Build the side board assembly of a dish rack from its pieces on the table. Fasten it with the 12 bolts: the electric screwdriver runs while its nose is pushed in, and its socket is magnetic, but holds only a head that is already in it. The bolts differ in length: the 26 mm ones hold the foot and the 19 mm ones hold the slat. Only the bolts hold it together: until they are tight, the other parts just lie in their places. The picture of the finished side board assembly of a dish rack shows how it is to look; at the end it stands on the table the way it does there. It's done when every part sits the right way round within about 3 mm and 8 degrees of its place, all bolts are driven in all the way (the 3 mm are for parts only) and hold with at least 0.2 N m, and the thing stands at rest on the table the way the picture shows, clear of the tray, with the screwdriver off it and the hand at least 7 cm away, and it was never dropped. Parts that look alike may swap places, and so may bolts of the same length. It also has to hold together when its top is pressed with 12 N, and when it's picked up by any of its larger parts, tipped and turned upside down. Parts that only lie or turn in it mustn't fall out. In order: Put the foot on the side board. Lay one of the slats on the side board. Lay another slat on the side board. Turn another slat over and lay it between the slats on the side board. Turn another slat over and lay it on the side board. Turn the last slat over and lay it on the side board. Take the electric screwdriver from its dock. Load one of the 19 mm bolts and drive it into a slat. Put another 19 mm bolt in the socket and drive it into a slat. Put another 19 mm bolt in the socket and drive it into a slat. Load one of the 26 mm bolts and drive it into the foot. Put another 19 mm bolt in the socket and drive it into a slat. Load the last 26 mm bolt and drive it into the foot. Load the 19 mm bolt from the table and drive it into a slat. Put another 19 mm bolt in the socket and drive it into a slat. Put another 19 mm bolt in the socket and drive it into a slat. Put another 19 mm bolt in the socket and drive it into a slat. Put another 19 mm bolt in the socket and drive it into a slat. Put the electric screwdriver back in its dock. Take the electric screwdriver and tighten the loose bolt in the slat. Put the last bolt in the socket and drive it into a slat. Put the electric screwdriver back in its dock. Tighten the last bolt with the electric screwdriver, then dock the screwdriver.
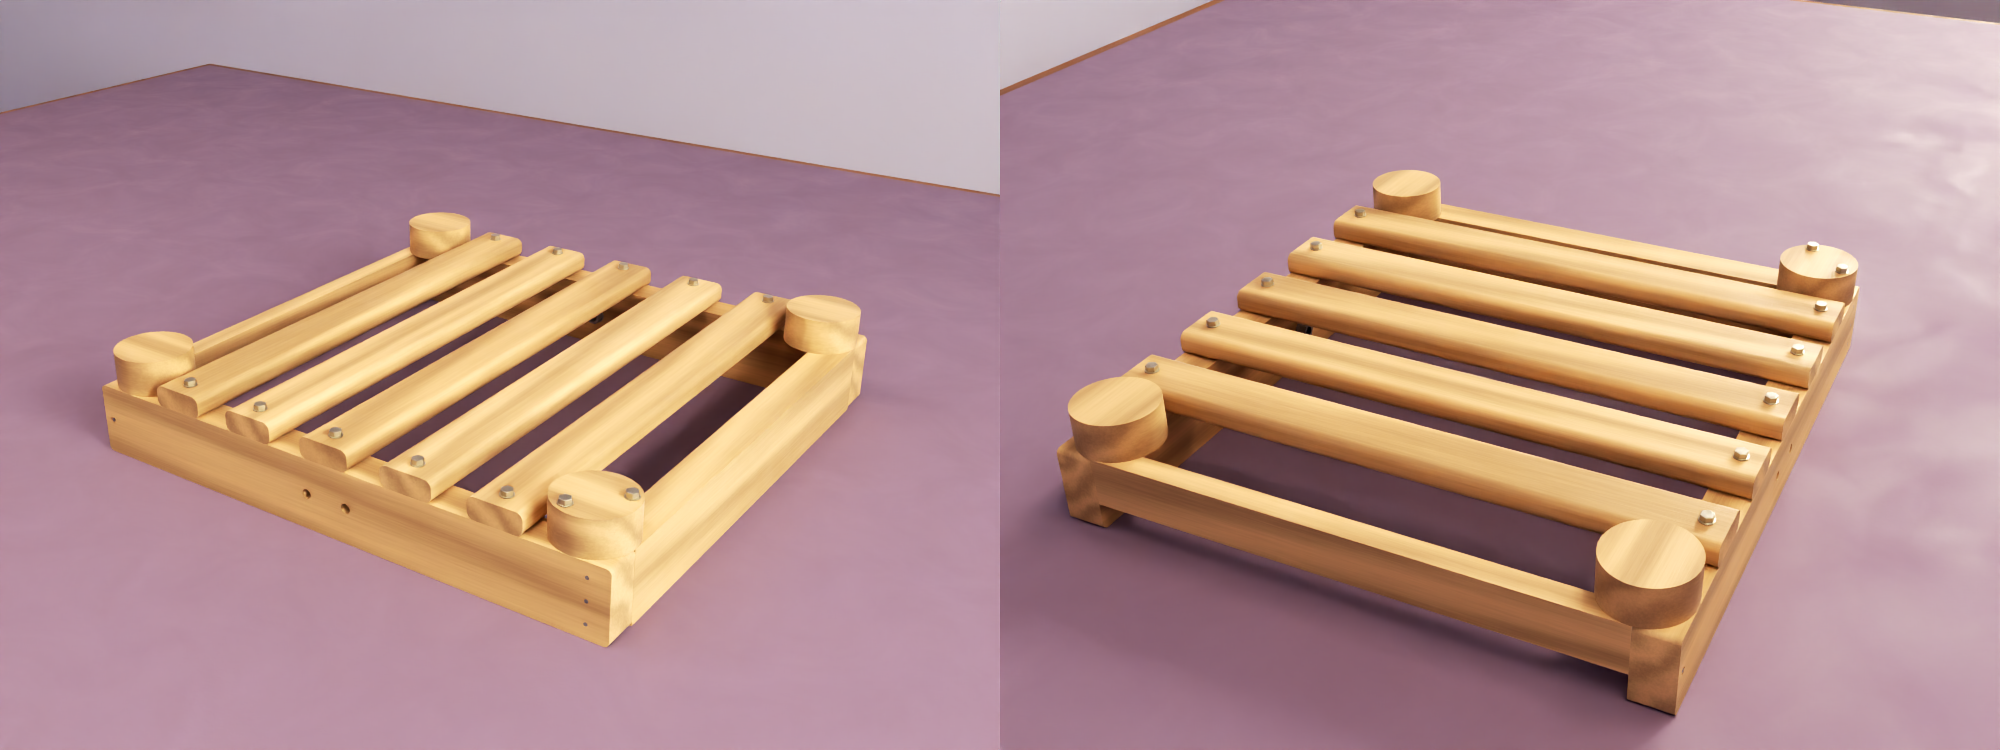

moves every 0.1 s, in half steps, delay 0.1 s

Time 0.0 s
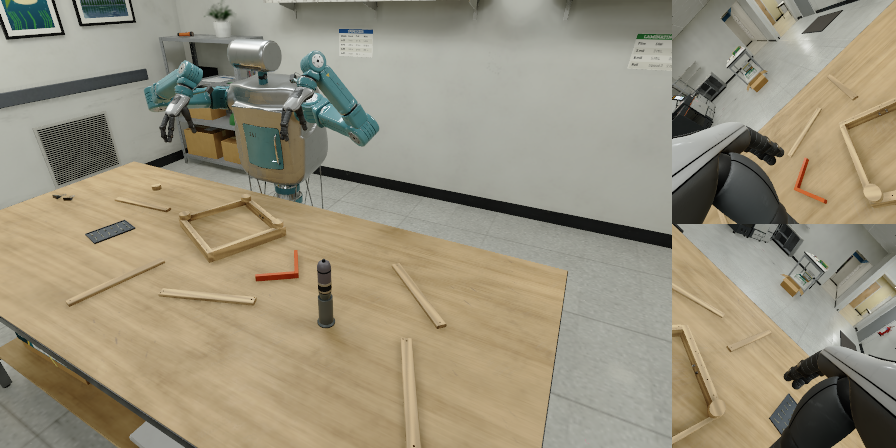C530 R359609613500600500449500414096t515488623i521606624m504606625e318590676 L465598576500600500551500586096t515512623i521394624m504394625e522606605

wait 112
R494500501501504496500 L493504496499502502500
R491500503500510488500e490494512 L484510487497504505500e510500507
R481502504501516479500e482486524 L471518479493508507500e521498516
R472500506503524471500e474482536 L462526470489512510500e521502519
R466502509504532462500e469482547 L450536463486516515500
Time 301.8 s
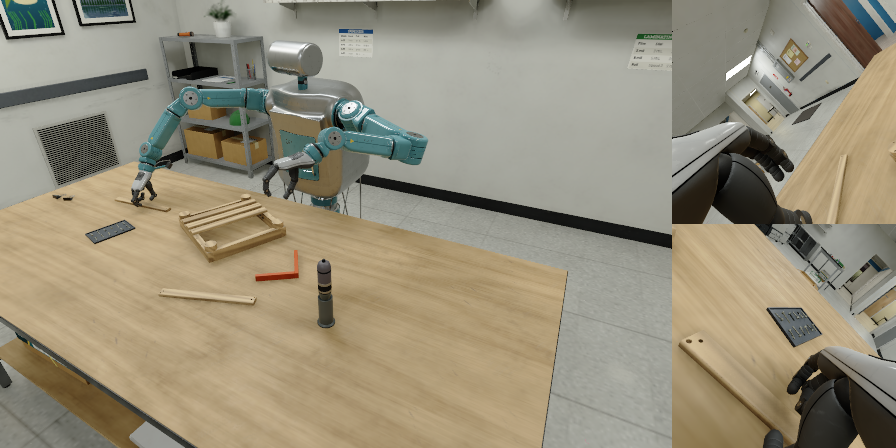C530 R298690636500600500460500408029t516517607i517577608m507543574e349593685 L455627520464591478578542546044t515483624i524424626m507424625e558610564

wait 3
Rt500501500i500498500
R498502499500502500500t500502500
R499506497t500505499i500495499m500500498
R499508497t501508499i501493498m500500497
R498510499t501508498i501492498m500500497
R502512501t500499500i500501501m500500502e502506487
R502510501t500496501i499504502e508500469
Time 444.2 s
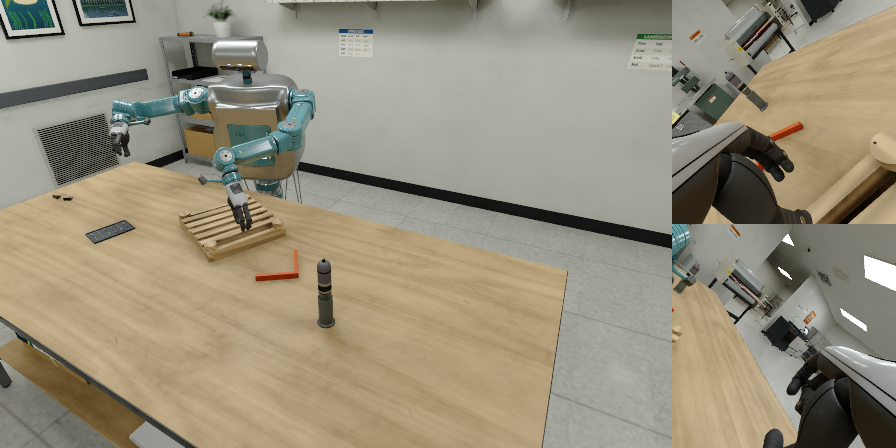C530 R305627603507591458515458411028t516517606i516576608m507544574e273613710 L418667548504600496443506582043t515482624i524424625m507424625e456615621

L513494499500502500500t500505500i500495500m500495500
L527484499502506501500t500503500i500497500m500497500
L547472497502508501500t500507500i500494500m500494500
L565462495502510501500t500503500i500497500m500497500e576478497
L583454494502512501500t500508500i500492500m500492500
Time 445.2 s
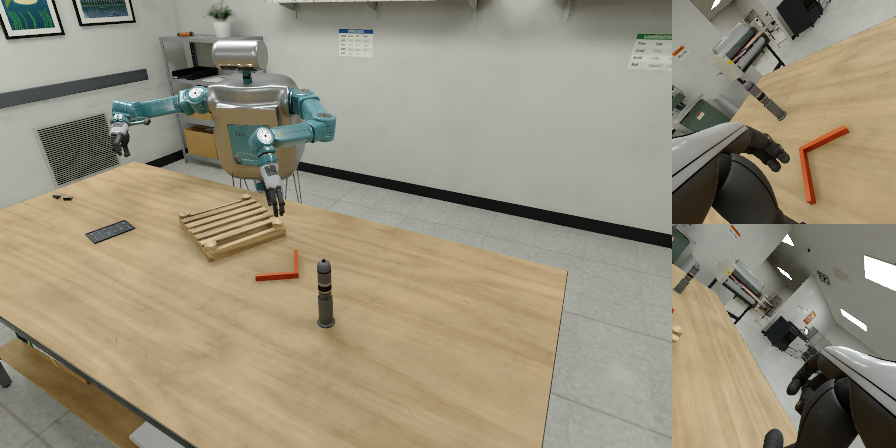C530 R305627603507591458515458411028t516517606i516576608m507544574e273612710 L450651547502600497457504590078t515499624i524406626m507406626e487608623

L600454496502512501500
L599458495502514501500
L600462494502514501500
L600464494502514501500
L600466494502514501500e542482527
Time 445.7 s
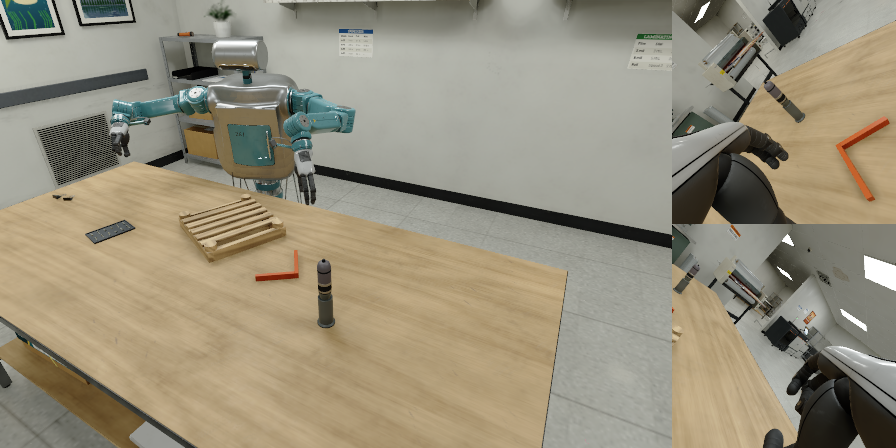C530 R305627603507591458515458411028t516517606i516576608m507544574e273612710 L476639545501600498469502595084t515503624i524404626m507404626e505603631

L599468495502512501500
L600470496500512500500
L599470495500512500500
L589476496500512500500
L573484498502510501500
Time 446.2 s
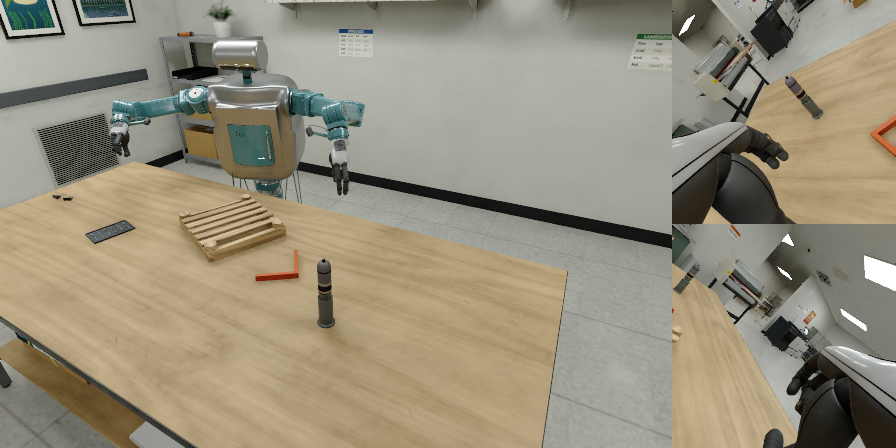C530 R305627603507591458515458411028t516517606i516576608m507544574e273612710 L503631544500600499480501598084t515503624i524404626m507404626e514600637

L552488498500506500500
L530494498501504498500
hold
hold
L500500500
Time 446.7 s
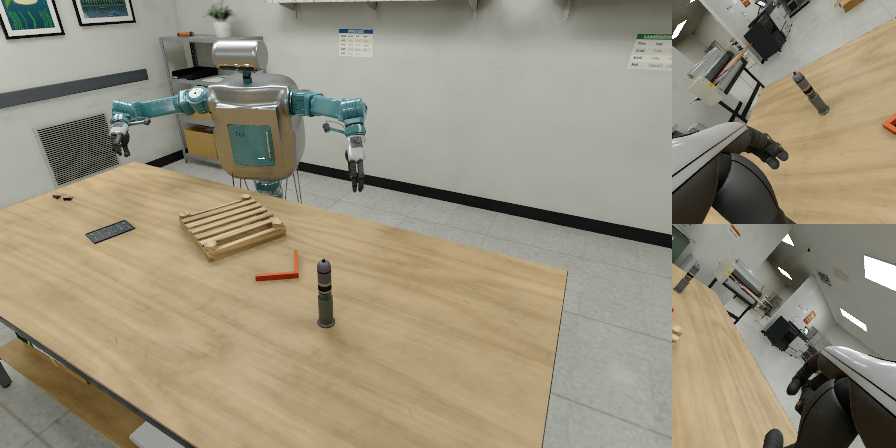C530 R305627603507591458515458411028t516517606i516576608m507544574e273612710 L512629544500600500485500599084t515503624i524404626m507404626e514598637

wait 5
B500501499
B500506496
L500500500 B500513491
B500521485
B500529479
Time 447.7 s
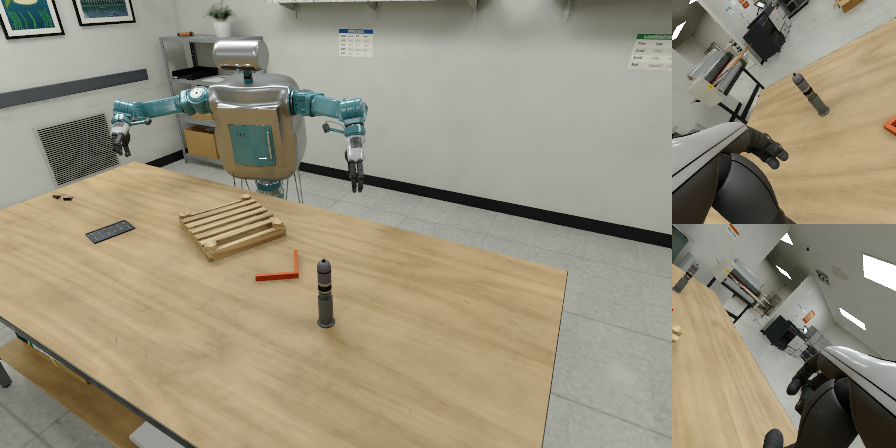C530 R306627604506591458513458410028t516517606i516576608m507544574e275612712 L512629542501600500486500599084t515503624i524404626m507404626e515598635

B499536474
B499542470
B500548466
B501553462
B501558458
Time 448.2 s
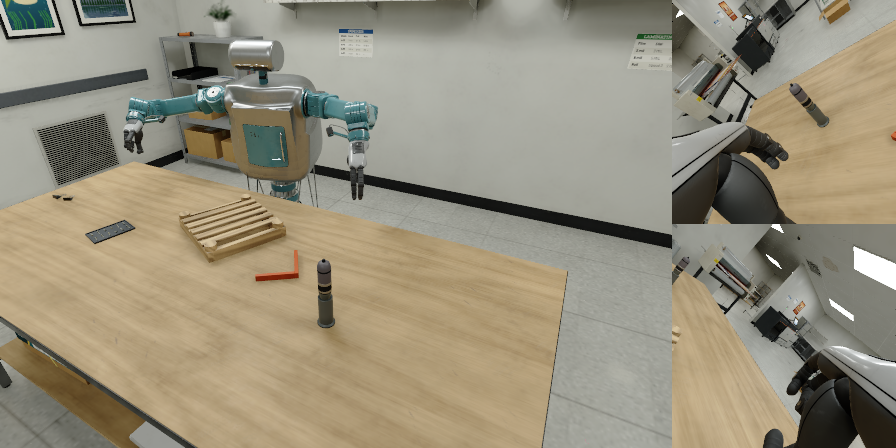C530 R314627612502590457504457410028t516517606i516576608m507544574e295612722 L513629528501600500496500600084t515503624i524404626m507404626e526598620

B501562455
B501565453
B501567452
B501569451
B501569450
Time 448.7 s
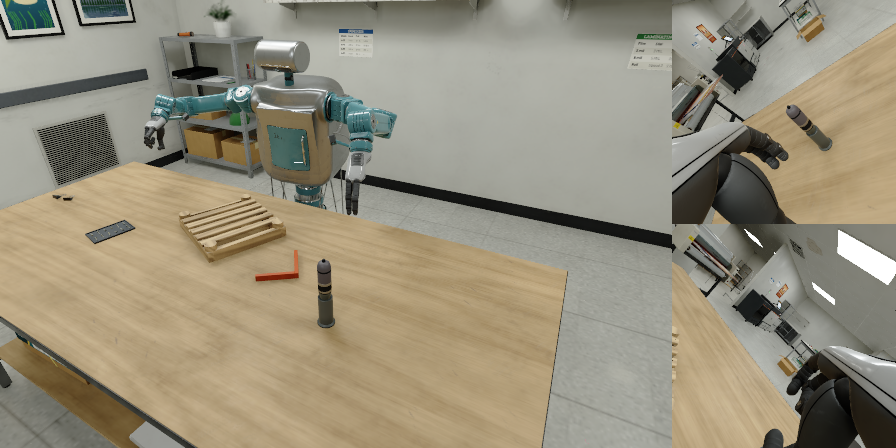C530 R329627622494590458488457410028t516517606i516576608m507544574e329612734 L510629504501600500514500599084t515503624i524404626m507404626e539598593

B501569450
B501568452
B501565453
B501562455
B501559457
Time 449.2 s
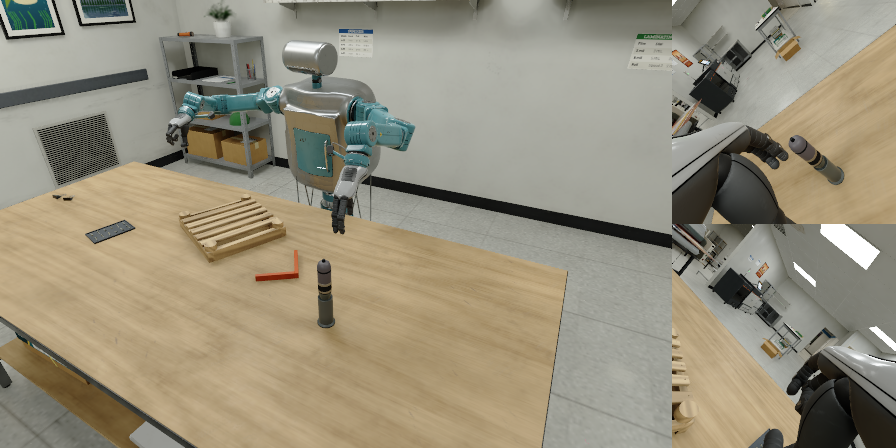C530 R348626629486590460471457414028t516517606i516576608m507544574e369612739 L502629480500600500533500595084t515503624i524404626m507404626e547598562

B501555461
B501550464
B500544468
B500537473
B500530478
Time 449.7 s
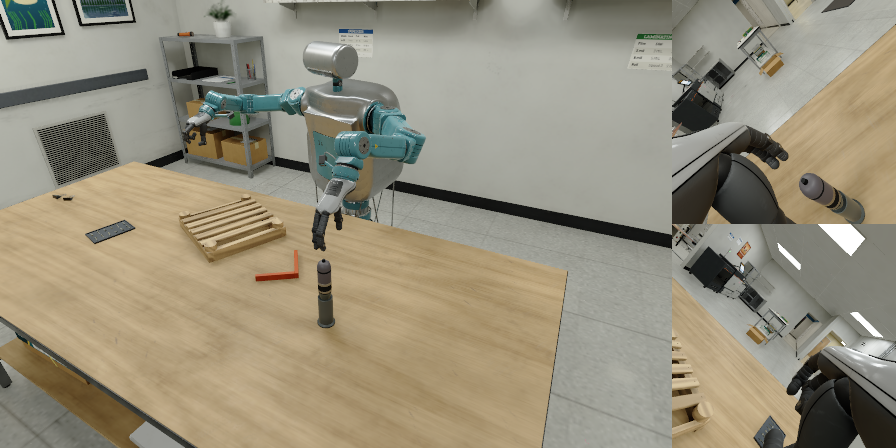C530 R362627633480591462459458419028t516517606i516576608m507544574e399612738 L493629462501600500546500589084t515503624i524404626m507404626e550598536

B499523483
B499516489
B500508494
hold
hold
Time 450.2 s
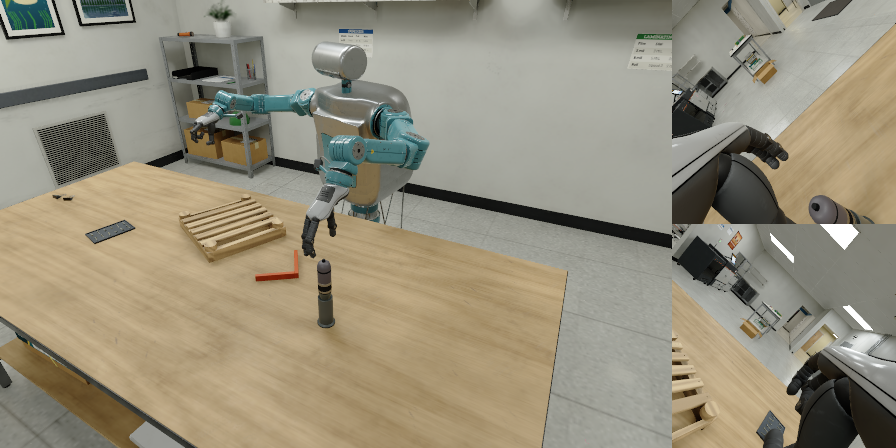C530 R368626634478591464454458422028t516517606i516576608m507544574e411612737 L489629455500600500551500586084t515503624i524404626m507404626e550598526

hold
hold
hold
hold
hold
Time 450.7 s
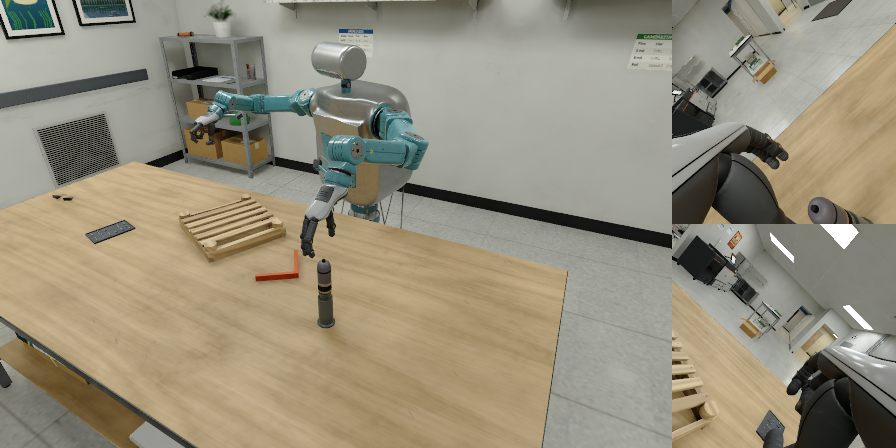C530 R368627634478591464454458422028t516517606i516576608m507544574e411612737 L488629456501600500551500586084t515503624i524404626m507404626e550598526

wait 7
R500498500 L500498500
hold
R500498500e497512498 L500498500e499510497
Re492520497
Re491522496 L500500500
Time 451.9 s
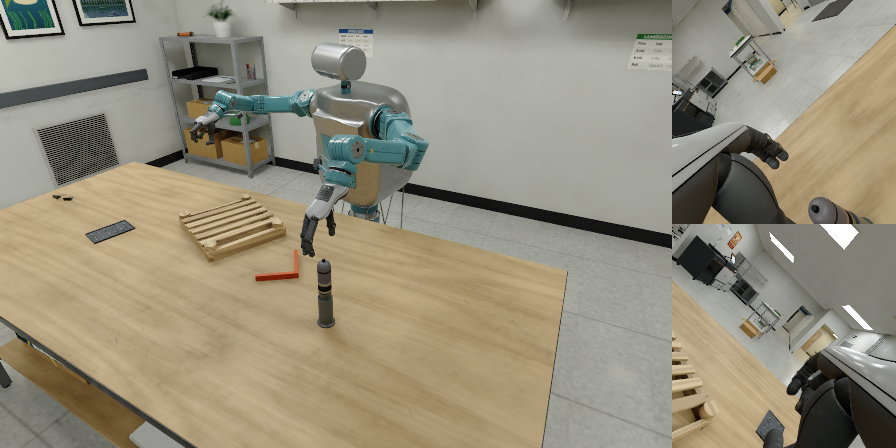C530 R368626634478591464454458422028t516517606i516576608m507544574e411613737 L488629456500600500551500586084t515503624i524404626m507403626e549599526

R500496500e492522495
Re490526493 Le497518493
Re488530492 Le495524492
Re485534490 Le494528491
Re484536487 Le492528490
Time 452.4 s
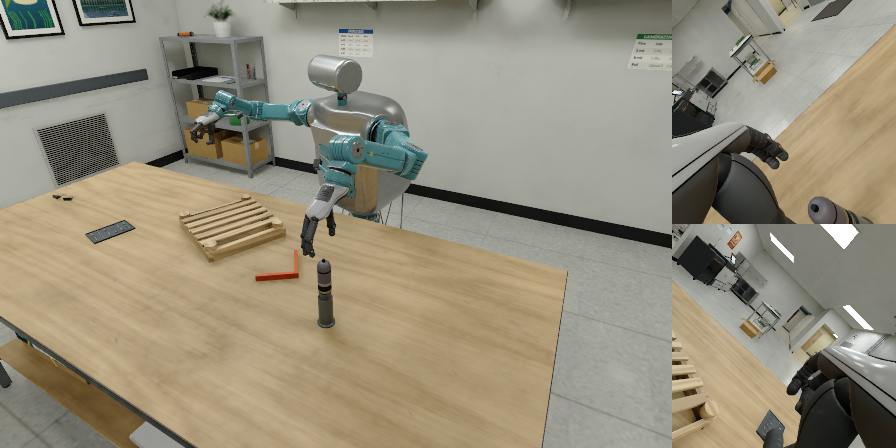C530 R368626634478591464454458422028t516517606i516576608m507544574e408620735 L488629456500600500551500586084t515503624i524404626m507403626e549605524

Re484536487 Le489528491
Re484536485 Le489528491
Re482536484 Le489526491
Re482534484 Le488524492
R500500500e484530485 Le488522492
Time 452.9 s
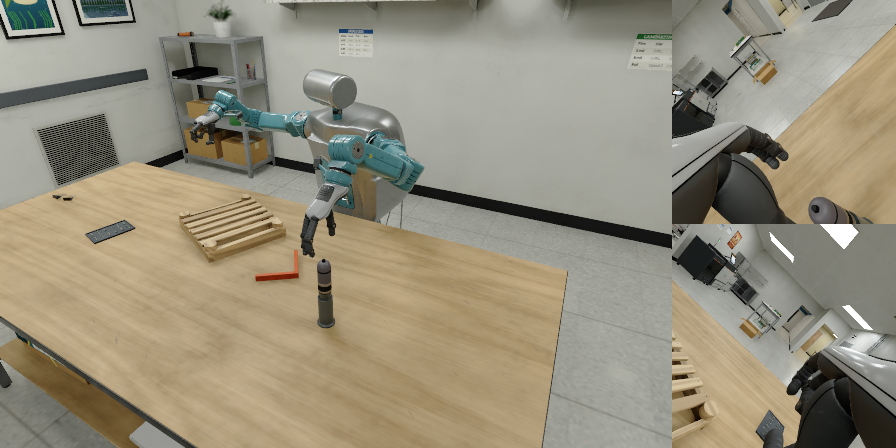C530 R368626634478591464454458422028t516517606i516576608m507544574e404630731 L488629456500600500551500586084t515503624i524404626m507403626e546613522

R500500500e485526486 L500500500e490520493
Re487524487
R498502499e490518489 L498502499
L500502500
hold
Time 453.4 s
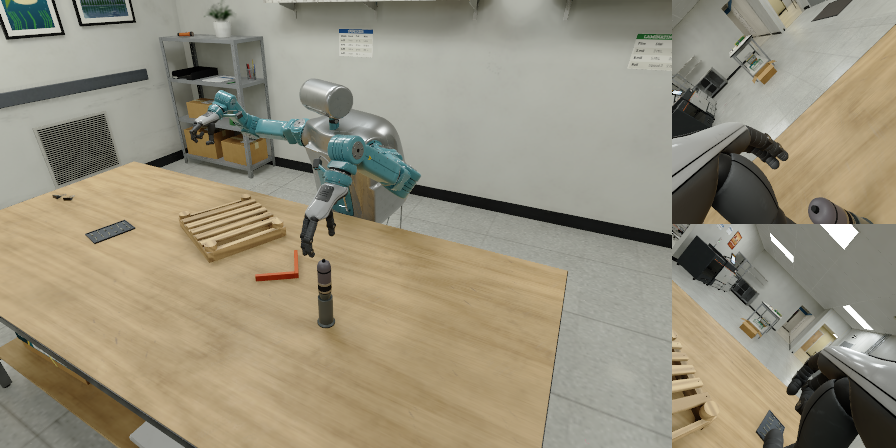C530 R368626634478591464454458422028t516517606i516576608m507544574e400636728 L488629456500600500552500586084t515503624i524404626m507403626e544617520

hold
hold
hold
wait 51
L500502500
L501510498504500498500
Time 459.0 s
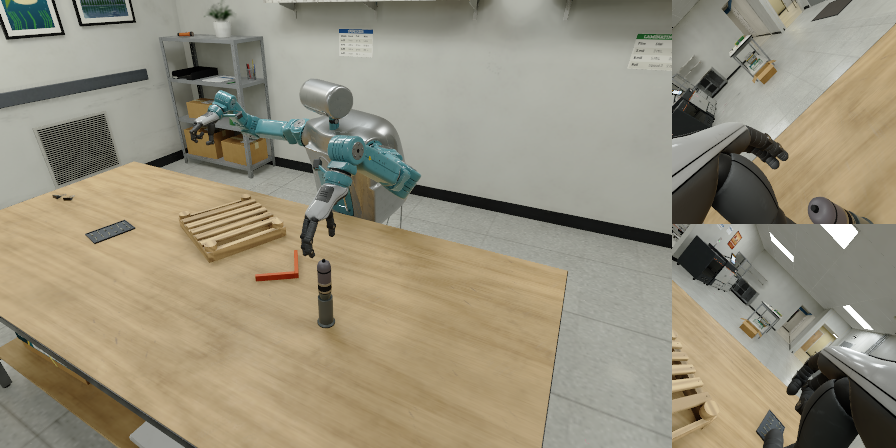C530 R368626634478591464454458422028t516517606i516576608m507544574e400636728 L488629455500600500551500586084t515503624i524404626m507403626e544618520

L503524499507500497500
L503544499508500495500
L503560499509500494500
L501570498
L501574498504500498500
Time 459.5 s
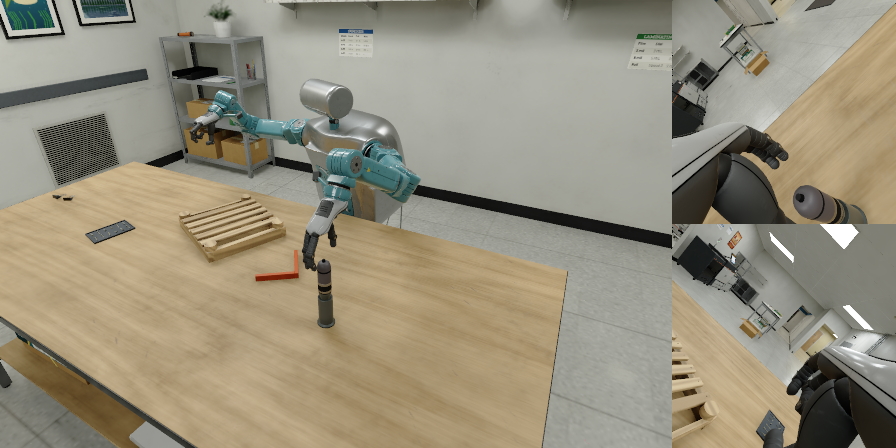C530 R368626634478591464454458422028t516517606i516576608m507544574e400636728 L489639456504600506551493585084t515503624i524404626m507403626e544621519

L503574499
L500568500
L498558499
L498544499
L500530500
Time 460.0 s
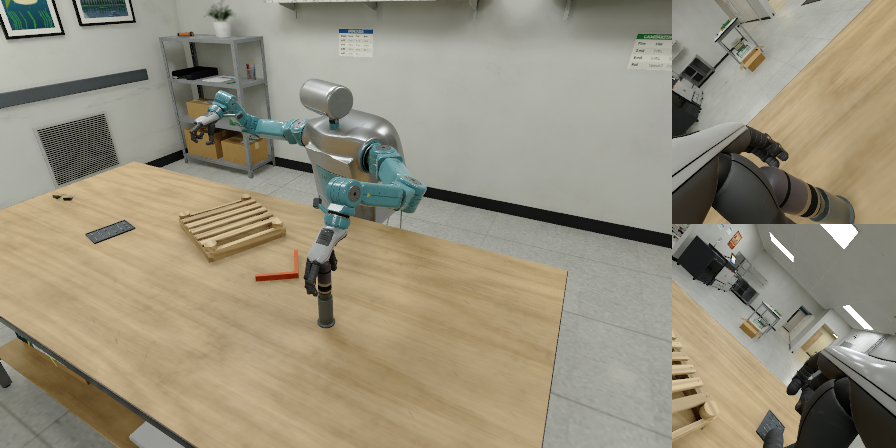C530 R368626634478591464454458422028t516517606i516576608m507544574e400636728 L489657455505600507551491585084t515503624i524404626m507403626e549629519

L500518500
L500508500
hold
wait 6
L500502500
L500508500
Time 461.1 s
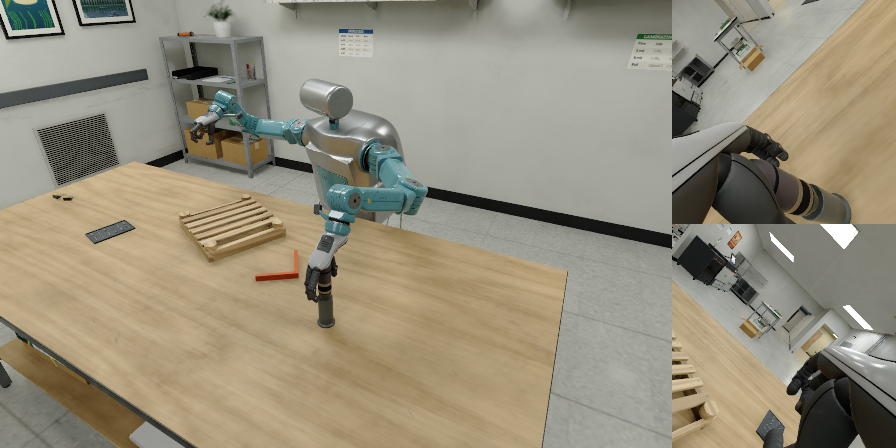C530 R368627634478591464454458422028t516517606i516576608m507544574e400636728 L489660455505600507551491585084t515503624i524404626m507403626e550631519

L500514500
L500514500
L501512498
L503512499
L503514499t501500500
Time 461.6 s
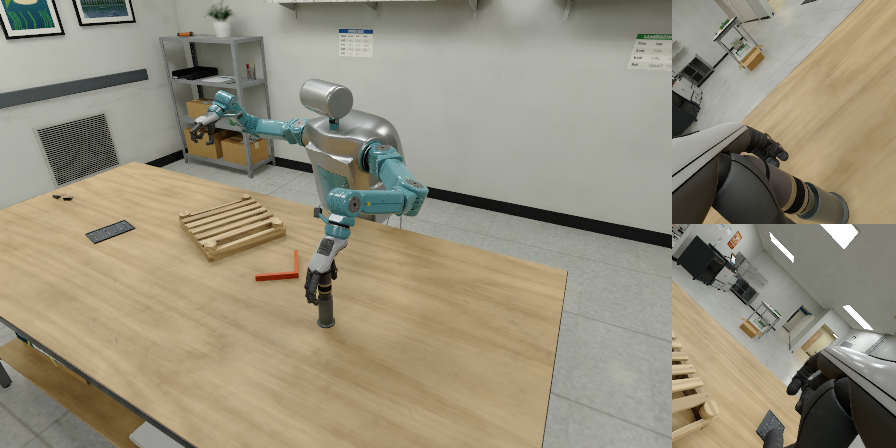C530 R368626634478591464454458422028t516517606i516576608m507544574e400636728 L489663455505600507551491585084t515503624i524404626m507403626e551632519

L500512500
L500514500
L500518500e506498502
L501520498
hold
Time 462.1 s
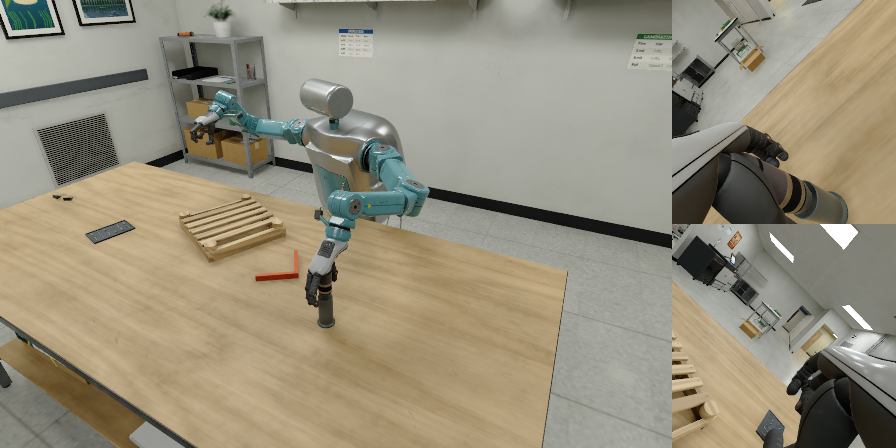C530 R368626634478590463454457422028t516517606i516576608m507544574e400636728 L489664455504600506551492585084t515503624i524404626m507403626e552632519

hold
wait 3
Lt499499501
hold
hold
Lt500499500
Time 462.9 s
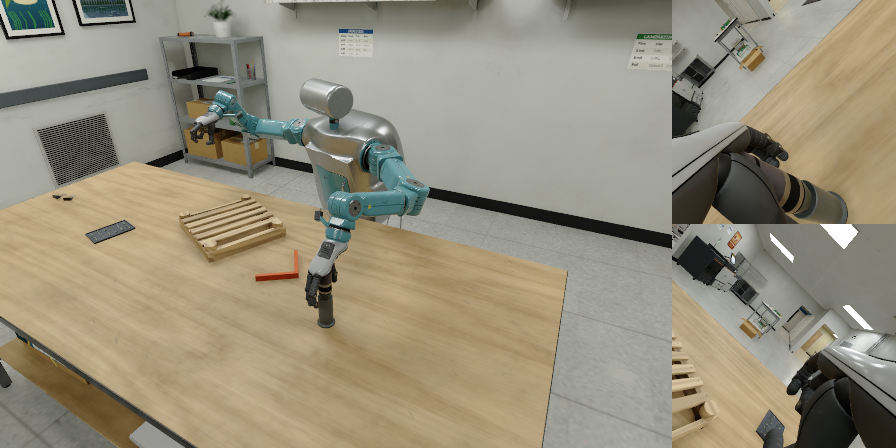C530 R368627634478591464454458422028t516517606i516576608m507544574e400636728 L489665455504600506551492585085t515503625i524404626m507403626e552632519

hold
Lt500498500
hold
Lt500499500
hold
hold
hold
hold
Lt499500500
Lt499500499
hold
hold
hold
hold
hold
Lt500500501
hold
hold
L500514500t501500500
hold
Lt500499500
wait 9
Lt499498501
hold
hold
Lt500499500
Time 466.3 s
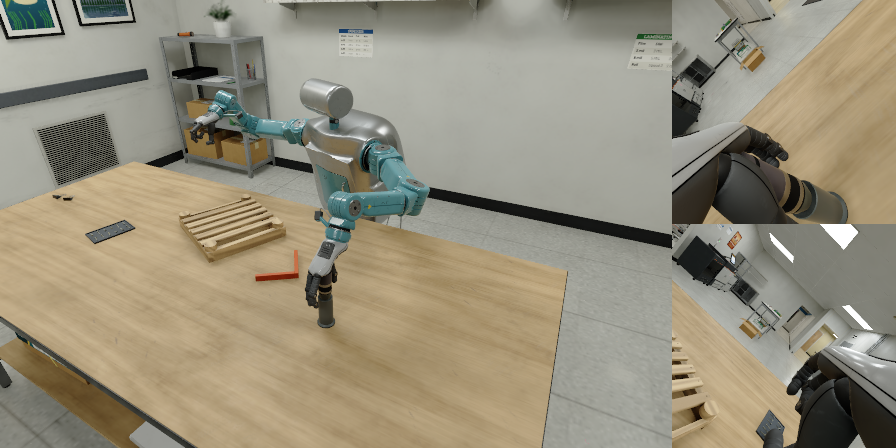C530 R368626634478590463454457422028t516517606i516576608m507544574e400636728 L489665455504600506551492586084t515503625i524404626m507403626e552632519

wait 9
Lt500499500
hold
Lt500499499
hold
hold
Lt500501500
hold
hold
Lt499497501m499501500
L502516501504500498500i500504500m499504500
L503516502506500494500i500505500m500506500
L503518502t500499500i500510500m500510500
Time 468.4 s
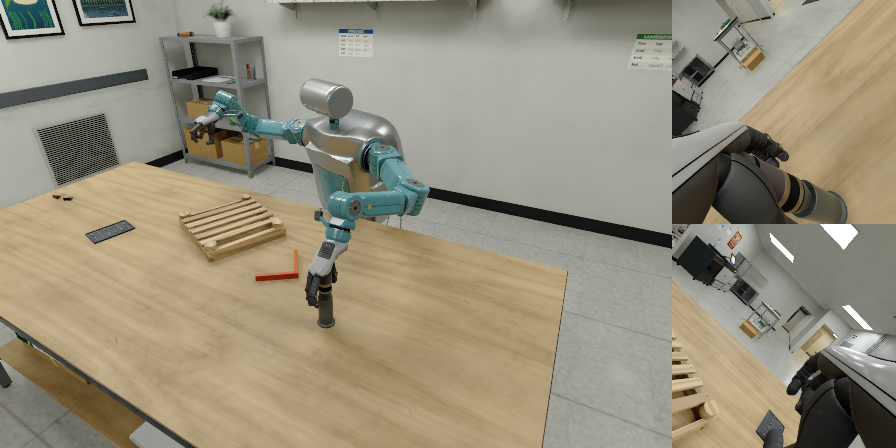C530 R368626634478590463454457422028t516517606i516576608m507544574e400636728 L489665455505600507551491586080t515501625i524406626m506406626e552632519

R499502497 L502518501503500495500t500501500i500511500m500511500
Lt500493500i499500500m500501499
Lt501479500i499503500m500503499
Lt502464497i499510500m500510498
Lt502462494i499516500m500515498
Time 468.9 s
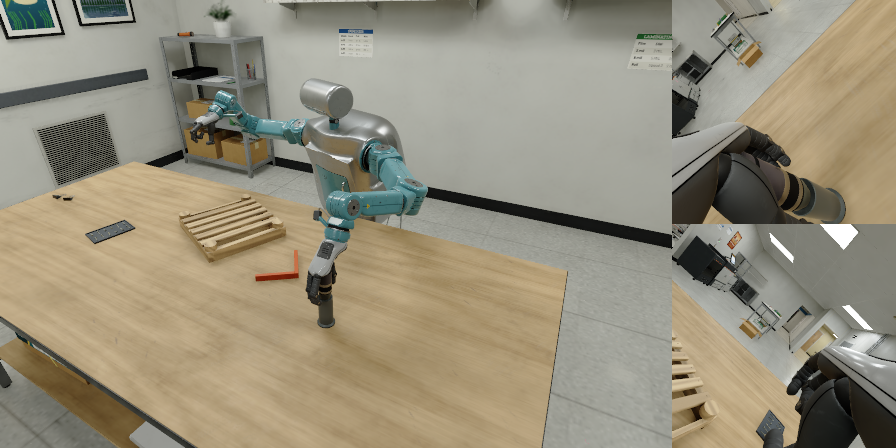C530 R368627634478590463454457422028t516517606i516576608m507544574e400636728 L489665456506599508551489586058t516488625i523415626m506415625e551631519

Lt499516500i501494500m500493501
Lt498516501i501494500m500494502
Lt497517500
Li500499499
Lt499501500i500504500m500505500
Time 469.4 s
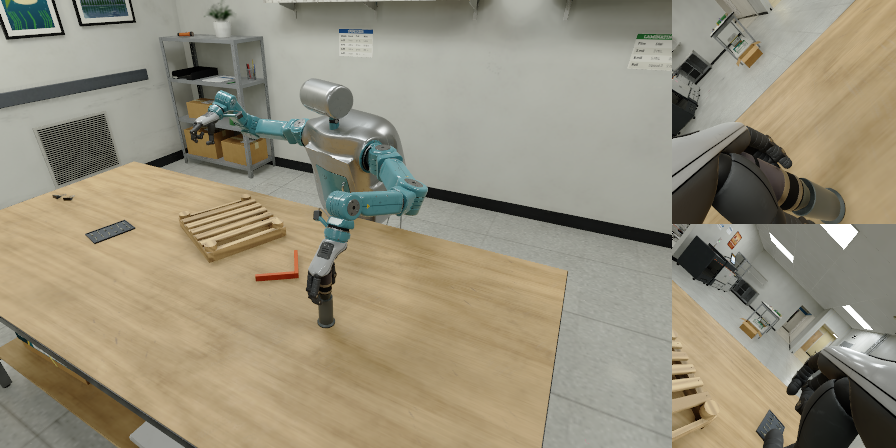C530 R368627634478591463454457422028t516517606i516576608m507544574e400636728 L489665456507599509551489586060t515493625i524417626m506417626e551631519

Lt500499500m500505500
Li500505500m500505500
Lt500498500i500500499m500501500
Lt500486499i500505499m500505498
Lt501472496i499511498m500511496
